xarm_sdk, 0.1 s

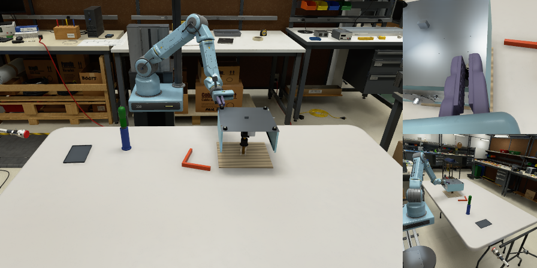R 534 404 220, 97 12 -19, 12 -99 0, 6. Base. Camera 1883 246 811, -87 4 -49, 4 100 1
arm.set_servo_cartesian([533.5, 404.1, 219.7, 179.9, -79.1, 7.3])
arm.set_gripper_position(69)
base.move(0.0, 0.0, 0.0)

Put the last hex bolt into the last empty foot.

arm.set_servo_cartesian([533.2, 403.1, 217.7, 179.8, -79.1, 7.4])
arm.set_gripper_position(0)
